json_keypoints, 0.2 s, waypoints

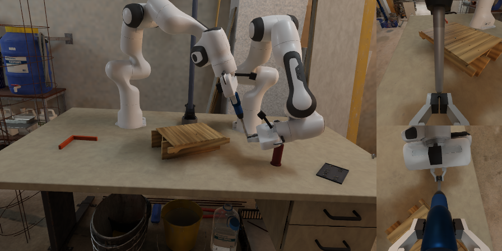R 508 166 295, 6 40 -92, 97 -25 -4, 37. L 521 247 130, -16 -93 -33, -98 17 0, 2. Camera 1473 -35 515, -94 2 -33, 0 100 5
{"right": {"points": [500.0, 118.5, 405.0, 480.2, 173.4, 296.3, 535.2, 159.3, 294.0]}, "left": {"points": [540.6, 358.3, 168.7, 510.3, 248.4, 129.6, 531.6, 244.7, 129.5]}}

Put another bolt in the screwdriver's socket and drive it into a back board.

{"right": {"points": [499.7, 118.6, 402.2, 485.7, 172.9, 293.5, 531.0, 161.1, 291.9]}, "left": {"points": [539.7, 353.7, 182.5, 511.0, 247.9, 132.7, 530.7, 244.4, 132.7]}}
